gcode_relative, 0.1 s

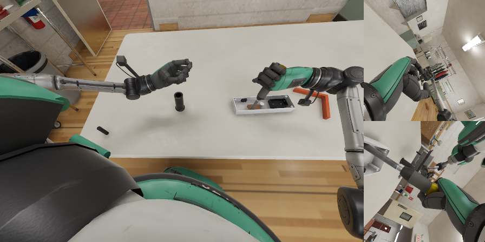R 558 -37 188, 49 87 -9, -87 49 -1, 0, tips 36 65 102, 19 36 70, 5 35 69, -9 32 64, -22 32 60. L 415 162 235, -8 -96 26, -100 8 0, 16, tips 17 -25 107, 17 -69 108, 6 -43 74, -10 -40 66, -22 -39 60. Base. Head 26 54. Camera 125 32 498, 41 25 -88, 43 -90 -6

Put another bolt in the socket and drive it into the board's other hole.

T1 G91 G1 X0.2 Y-0.7 Z-0.8
T2 G91 G1 X0.0 Y0.0 Z0.0 A0.0 B0.0 C0.0 S15.7
